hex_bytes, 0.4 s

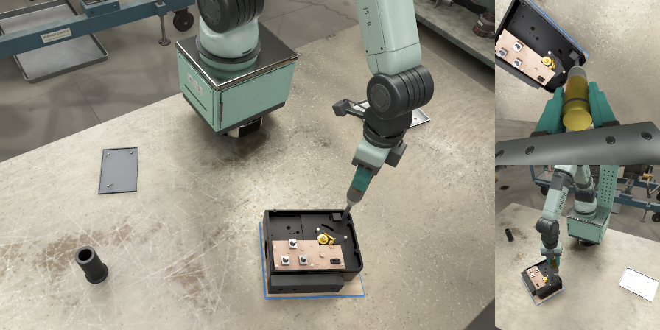R 282 590 429, 8 100 -2, 57 -3 82, 33. Camera 829, 6 80 60, 100 -8 0

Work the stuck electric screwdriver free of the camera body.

7FC807801800800800FFF
